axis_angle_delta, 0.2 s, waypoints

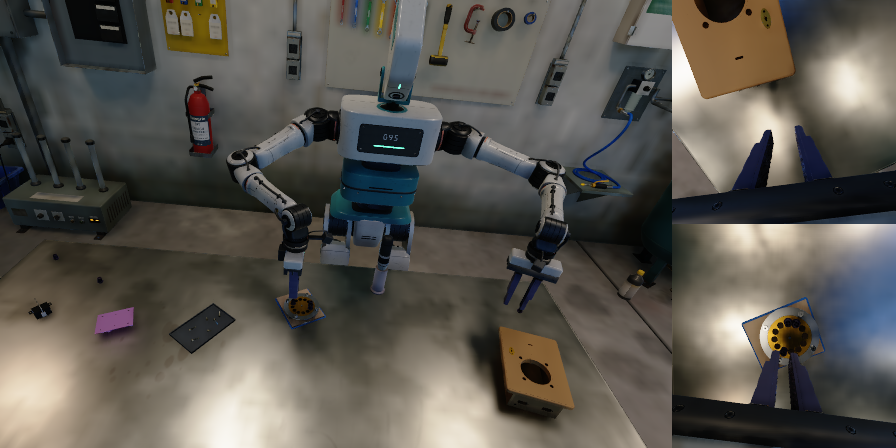R 506 -257 70, 0 0 -100, 100 0 0, 15. L 494 398 91, 2 -2 -100, -35 -94 1, 34. Base. Camera 1304 -185 855, -83 3 -56, -3 100 9

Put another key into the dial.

right position: 0.0 0.0 0.0
left position: 0.7 2.5 -2.4; rotation: 0.77 0.49 0.41 1.2
base: 0.0 0.0 0.0
